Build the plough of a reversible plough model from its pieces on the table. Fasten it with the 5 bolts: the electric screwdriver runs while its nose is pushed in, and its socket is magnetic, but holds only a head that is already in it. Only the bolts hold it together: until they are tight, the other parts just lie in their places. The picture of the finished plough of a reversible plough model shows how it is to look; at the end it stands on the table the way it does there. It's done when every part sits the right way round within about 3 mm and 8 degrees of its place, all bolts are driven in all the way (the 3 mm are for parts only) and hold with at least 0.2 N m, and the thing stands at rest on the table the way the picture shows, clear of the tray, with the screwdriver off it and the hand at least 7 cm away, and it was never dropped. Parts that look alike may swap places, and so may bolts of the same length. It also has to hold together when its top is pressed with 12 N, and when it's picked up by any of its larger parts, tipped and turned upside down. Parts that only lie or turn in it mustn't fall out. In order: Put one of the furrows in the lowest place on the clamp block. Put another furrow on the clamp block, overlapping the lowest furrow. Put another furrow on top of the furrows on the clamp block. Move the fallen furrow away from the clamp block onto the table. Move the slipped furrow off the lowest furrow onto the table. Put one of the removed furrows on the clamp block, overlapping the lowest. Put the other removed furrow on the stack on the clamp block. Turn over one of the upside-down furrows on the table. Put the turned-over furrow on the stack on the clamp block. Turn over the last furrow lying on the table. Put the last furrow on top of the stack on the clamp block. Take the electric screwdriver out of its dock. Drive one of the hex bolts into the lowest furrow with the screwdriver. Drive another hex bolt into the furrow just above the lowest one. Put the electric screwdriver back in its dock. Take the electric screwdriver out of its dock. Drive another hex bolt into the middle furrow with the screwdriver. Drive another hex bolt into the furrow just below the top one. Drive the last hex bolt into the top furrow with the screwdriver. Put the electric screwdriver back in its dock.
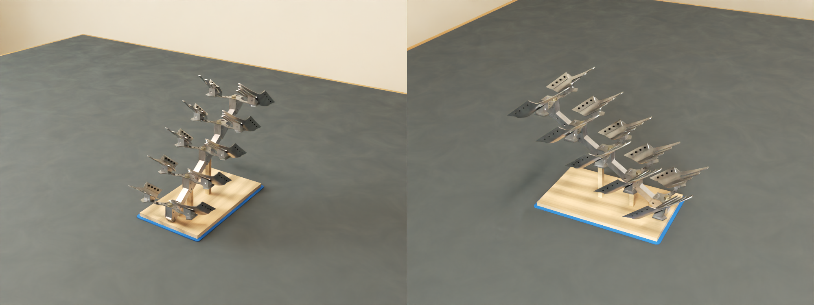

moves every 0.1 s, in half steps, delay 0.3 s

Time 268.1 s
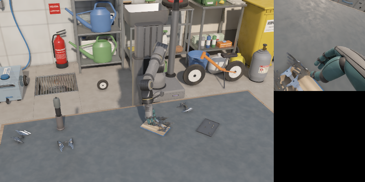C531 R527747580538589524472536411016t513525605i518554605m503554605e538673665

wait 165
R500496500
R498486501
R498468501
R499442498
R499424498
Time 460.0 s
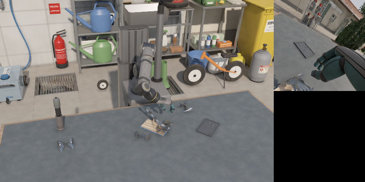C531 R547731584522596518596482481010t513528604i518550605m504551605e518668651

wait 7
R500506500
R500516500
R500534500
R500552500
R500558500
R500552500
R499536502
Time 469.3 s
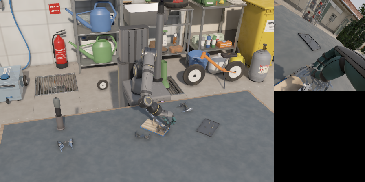C531 R551753585522596517596481480010t513528604i518550605m504551605e519673646

hold
hold
Ri500499500m500499500
Rt500504500i500495500m500495500
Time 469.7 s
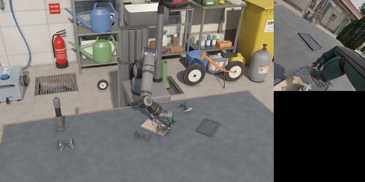C531 R551753585522596517596481480010t513528604i518550605m504551605e519673646

Ri500495500m500495500
Rt500504500i500494500m500494500
Rt500504500i500495500m500494500
Rt500504500
Rt500502499i500497499m500499499
Rt501507497i499495497m500499498
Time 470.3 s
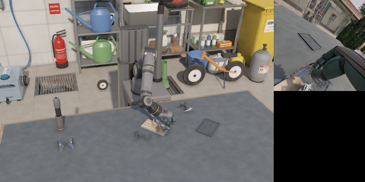C531 R551753585522596517596481480003t513531604i518546606m504546606e519673646

Rt501509496i499494497
Ri499495498
Rt501509497i499494498m500497499
hold
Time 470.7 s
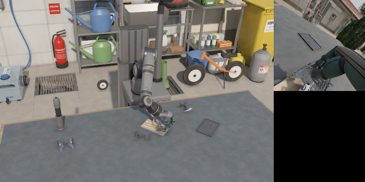C531 R551753585522596517596481480000t513531604i518543606m504544605e519673646

Rt501508498
Ri500494498
hold
hold
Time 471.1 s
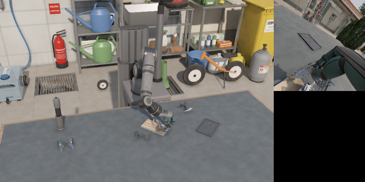C531 R551753585522596517596481480000t512532604i517543605m503544605e519673646

hold
R500498500
R498496501
R498492499t501509497
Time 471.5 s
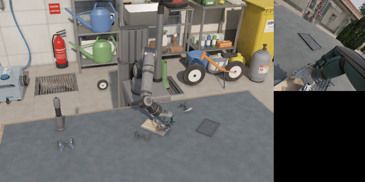C531 R551753585522596517596481480000t512532604i518543606m503544605e519673646

R495488497
R493484496
R493484496
R491482496
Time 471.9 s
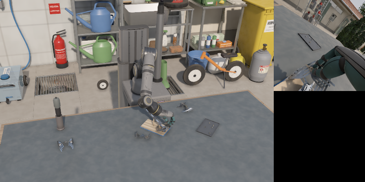C531 R551753585522596517596481480000t512532604i518543606m503544605e519673646

R488482493
R483482490
R478482487
R475482484
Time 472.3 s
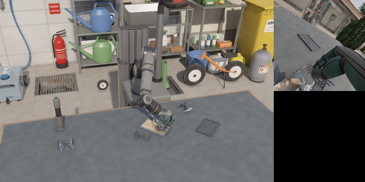C531 R550750584522596517596481480000t512532604i518543606m503544605e519672646

R472480481
R469480479
R471480477501500502500
R477486471500500506500
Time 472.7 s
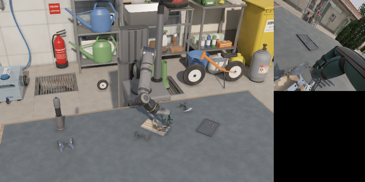C531 R547747582522596517596481480000t512532604i518543606m503544605e518672646

R487496462497502513500
R500506454495502520500
R508514448494502524500
R514520444493502529500
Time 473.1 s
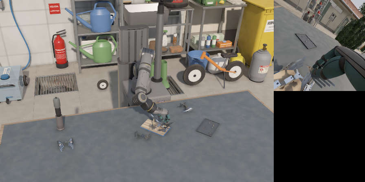C531 R543745578521596517596483480000t512532604i518543606m503544605e516674644

R515524442494504531500
R516530446493504533500
R518534452493504533500e540538481
R520542459491502536500
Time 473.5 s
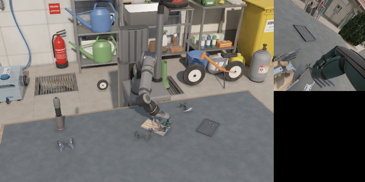C531 R543747570508599514598495479000t512532604i518543606m503544605e519678641

R521548465491504536500
R522550469492504538500
R521548471491504536500
R518544476492502529500
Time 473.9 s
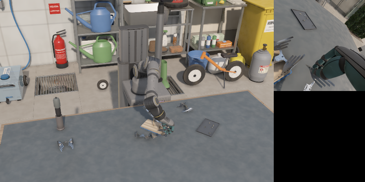C531 R545753562490599511597513477000t512532604i518543605m503544605e524684637

R514538482494502522500
R507530490t501505498i500496498
R502524493t501505498i500495498m500498499
R499516498
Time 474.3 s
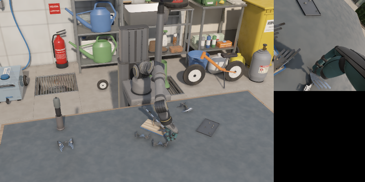C531 R547761558472596507592529475000t512536603i518541605m503542605e530690635

R498512501t501503499i499497499m500499500
hold
hold
Rt501505499i499496499
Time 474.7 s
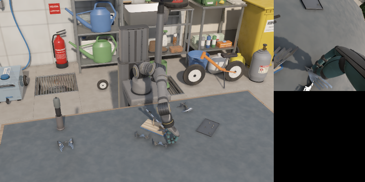C531 R548764557468595506591532474000t512536603i518540605m503542605e532693634

Rt501506498i500495498
Rm500498498
Rm500497498
hold
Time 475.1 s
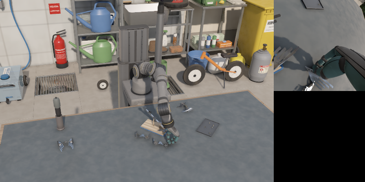C531 R548764557468595506591532474000t512536603i517541605m503543605e532693634

R498506499m501497499
Rt501503499i499499499m500500499
Rt501496500i500506500m500505500
Rt500490501i501512501m500510500
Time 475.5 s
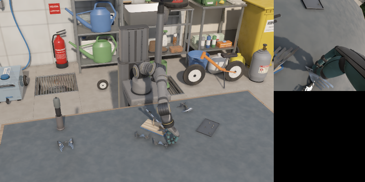C531 R548764557468595506591532474000t512536603i518540605m503543605e532693634

Rt500488502i501512501m500510501
Rt500489502i500509501
Ri499504500
Rt500498500
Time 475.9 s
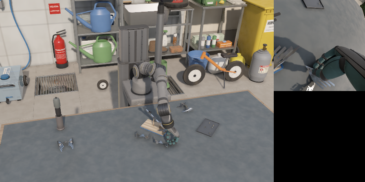C531 R548765557468594506591533474006t513530604i519548605m503550605e532693634

Rt500501500
Rt500502499
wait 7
R500494500
R502486499
R506472498
R512460499
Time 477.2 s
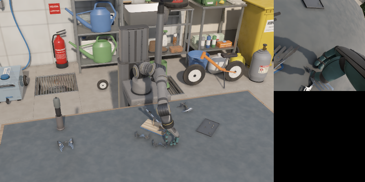C531 R548765557468595506591532474017t513525604i518554605m503554605e532693634

R514452498
R515450496
R513456494
R509466495
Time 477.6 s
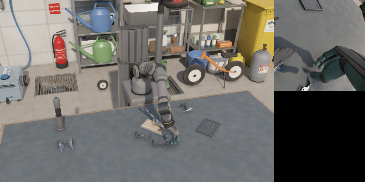C531 R549762556468595506591532474017t513525604i518554605m503554605e532693634

hold
hold
hold
hold
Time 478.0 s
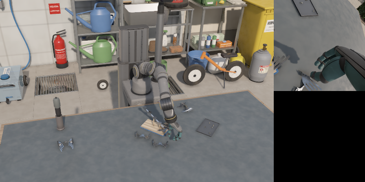C531 R551755556468595506591533474017t513525604i518554605m503554605e532692634

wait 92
R500492500
R500482500
R498460501
R498438501
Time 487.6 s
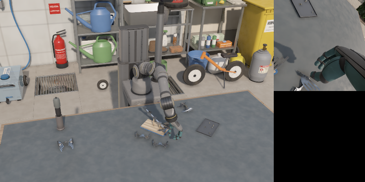C531 R552754556468595506591533474017t513525604i518554605m503554605e532692634

R496422501500502500500
R497416503502508499500
R491426507501516498500
R490442509503524495500
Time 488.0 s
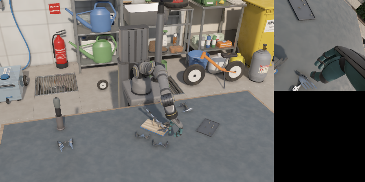C531 R552748556468595506591532474017t513525604i518554605m503554605e531691635

R487464512502532493500
R485482514502540493500
R481492516502544493500e512458536
R480496518502546493500
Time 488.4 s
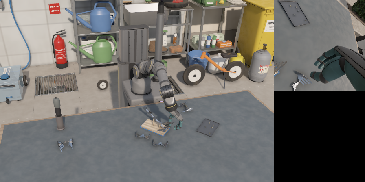C531 R551737557470595510589531466017t513525604i518554605m503554605e530688636

R482498517504546491500
R482500517504546491500
R481500516504546491500
R481500516502546493500
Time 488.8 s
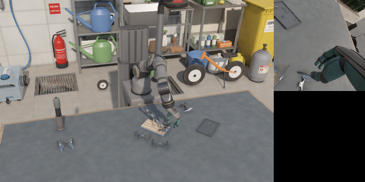C531 R548735560477596517580529447017t513525604i518554605m503554605e531682641

R483500515502546493500
R481498516502546493500
R482498517504546491500
R482498517504546491500
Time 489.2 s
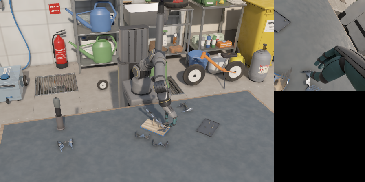C531 R546735562487596523565526429017t513525604i518554605m503554605e532676646

R483498519504546491500
R483498519504546493500
R481500520502546493500
R480500518502544493500e507484531
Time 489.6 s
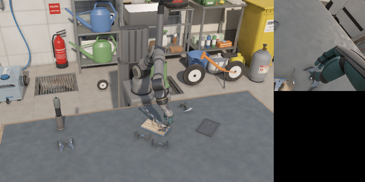C531 R544735565498596527546525415017t513525604i518554605m503554605e532672651

R480500516502544491500
R481498516504546491500
R481498516504546491500
R482498517504546493500
